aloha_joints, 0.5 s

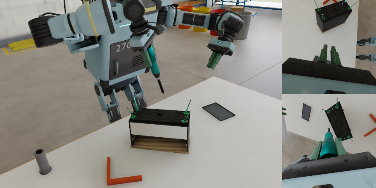R joints 127 44 -91 103 -65 84 35, 463 -154 392, 1 30 -95, 42 -87 -27, 36. L joints 91 49 -66 98 -72 73 -46, 502 160 285, -1 -64 -77, -100 1 0, 12. Torso joints 470. Base. Camera 1143 -685 716, -72 50 -48, 60 80 -7
[1.581, 0.860, -1.156, 1.710, -1.252, 1.280, -0.808, 0.11, 2.225, 0.775, -1.588, 1.795, -1.133, 1.459, 0.610, 0.33, 0.470, 0.000, 0.000, 0.000]

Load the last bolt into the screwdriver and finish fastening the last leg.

[1.602, 0.864, -1.175, 1.711, -1.241, 1.272, -0.808, 0.11, 2.348, 0.846, -1.686, 1.849, -1.171, 1.658, 0.577, 0.00, 0.468, 0.000, 0.000, 0.000]
